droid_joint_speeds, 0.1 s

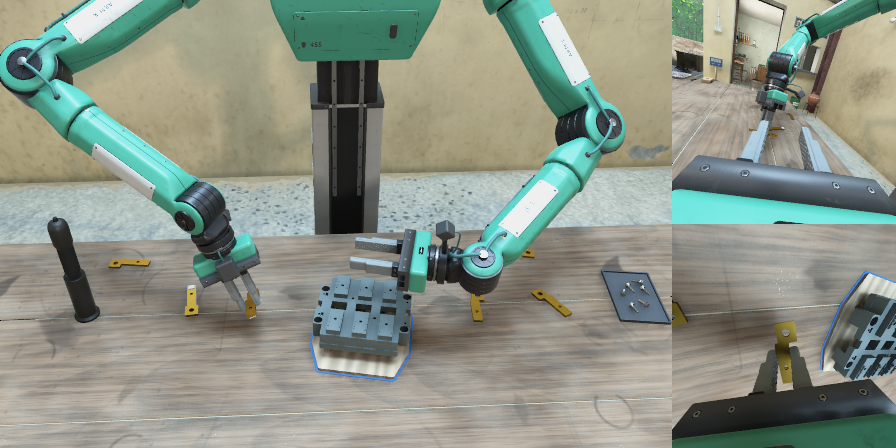R joints 50 55 -95 108 -124 41 50, 456 -218 67, 15 34 -93, -21 93 30, 17. L joints 35 31 -69 81 -33 58 -108, 469 -13 184, -25 -97 0, -97 25 5, 42. Torso joints 797. Camera 1298 -93 864, -80 4 -60, 5 100 0

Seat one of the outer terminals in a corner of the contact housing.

[0.21, -0.10, -0.09, -0.57, 1.41, -0.96, -1.75, 1.00, 0.26, -0.38, -0.32, -0.41, 0.04, 0.30, 0.66, 0.62, 0.035]
